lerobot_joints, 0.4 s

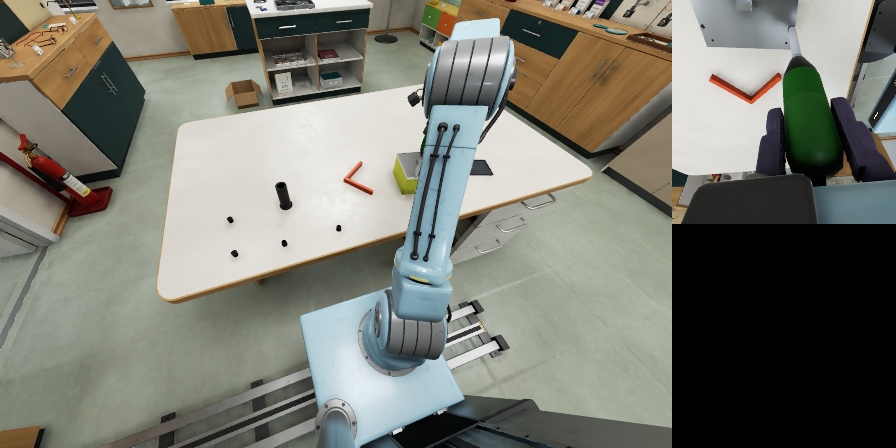R joints 24 33 -19 76 -12 97 11, 521 -291 1017, -1 17 -98, -100 -9 -1, 36. Torso joints 430. Base. Camera 9 163 1408, 55 -17 -81, -30 -95 0
{"j1.pos": 23.6, "j2.pos": 32.6, "j3.pos": -19.0, "j4.pos": 76.0, "j5.pos": -12.1, "j6.pos": 96.7, "j7.pos": 11.0, "grip.pos": 51, "t1.pos": 430.4, "forward.pos": 0.0, "left.pos": 0.0, "turn_left.pos": 0.0}

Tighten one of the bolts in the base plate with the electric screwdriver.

{"j1.pos": 23.6, "j2.pos": 32.9, "j3.pos": -18.9, "j4.pos": 76.4, "j5.pos": -11.7, "j6.pos": 96.2, "j7.pos": 11.0, "grip.pos": 37, "t1.pos": 430.0, "forward.pos": 0.0, "left.pos": 0.0, "turn_left.pos": 0.0}
